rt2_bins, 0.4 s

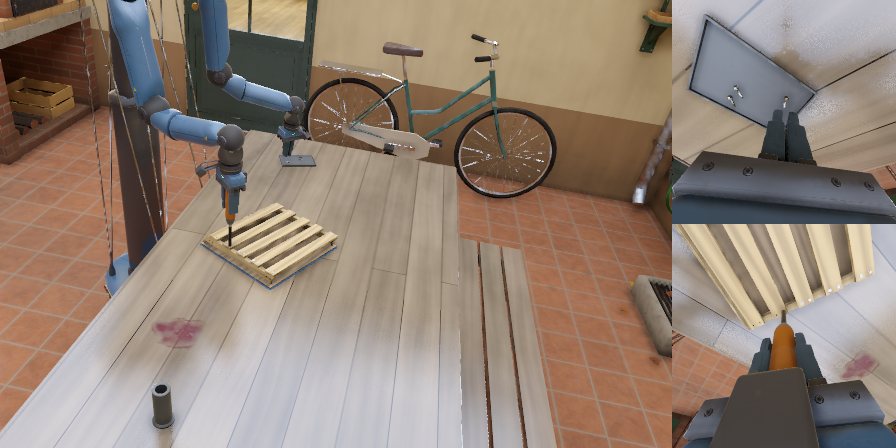R 488 -290 195, 0 0 -100, 88 -48 0, 30. L 299 421 45, -12 6 -99, -47 -88 0, 7. Base. Camera 1273 -1474 1065, -30 79 -54, 90 42 12

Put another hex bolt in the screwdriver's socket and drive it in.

0 127 128 137 128 128 128 253 128 128 128 128 128 128 232 128 128 128
